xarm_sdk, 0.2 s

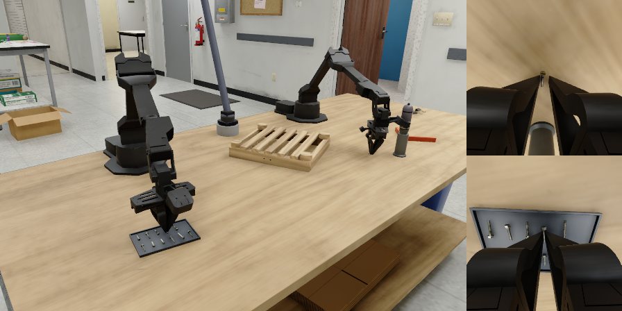R 515 -609 15, -1 1 -100, 8 100 1, 2. L 550 271 12, -1 0 -100, -69 73 1, 12. Camera 1199 -961 512, -71 59 -37, 64 77 0
right.set_servo_cartesian([515.4, -608.6, 15.1, 179.7, -0.6, 175.2])
right.set_gripper_position(22)
left.set_servo_cartesian([549.9, 271.0, 12.1, 179.6, -0.3, -136.6])
left.set_gripper_position(151)

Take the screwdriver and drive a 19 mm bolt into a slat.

right.set_servo_cartesian([515.2, -608.8, 15.1, 179.7, -0.6, 175.2])
right.set_gripper_position(6)
left.set_servo_cartesian([551.2, 269.9, 12.0, 180.0, -0.2, -136.8])
left.set_gripper_position(68)
